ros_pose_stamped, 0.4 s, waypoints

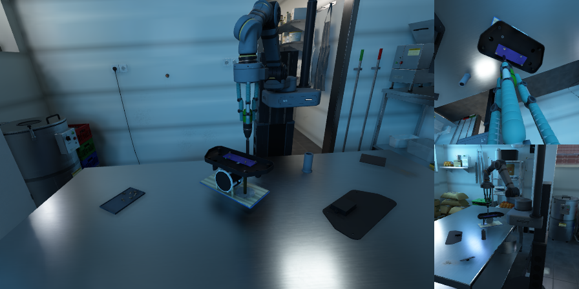R 514 -295 303, -2 1 -100, 37 -93 -2, 35. Base. Camera 1288 -438 512, -93 2 -37, 5 100 -5
pose: {position: {x: 0.5141, y: -0.2952, z: 0.3031}, orientation: {x: -0.982, y: -0.190, z: 0.011, w: 0.007}}
gripper: {position: 0.0354}
base: {forward: 0.0000, left: 0.0000, turn_left: 0.000}

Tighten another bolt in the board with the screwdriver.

pose: {position: {x: 0.4812, y: -0.3553, z: 0.3024}, orientation: {x: -0.982, y: -0.190, z: 0.011, w: 0.007}}
gripper: {position: 0.0000}
base: {forward: 0.0000, left: -0.0005, turn_left: 0.000}
